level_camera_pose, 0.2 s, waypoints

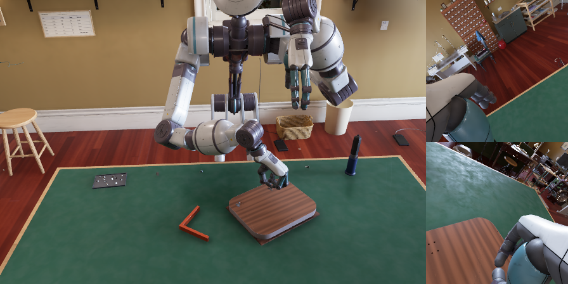R 209 915 1100, -9 100 2, 88 9 -48, 0, tips 24 44 133, 27 69 136, 9 56 78. L 231 456 989, 0 100 0, -2 0 100, 119, tips 21 14 152, 30 -130 154, 6 -130 154. Base. Camera 1795, -1 53 85, 100 3 0
R552729525491600502588509452000t500500500i500500500m500500500 L558614497500600500498500600119t500500500i500500500m500500500 B500500500

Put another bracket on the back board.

R555733516495600499579503438000t501504498i501496498m500499501
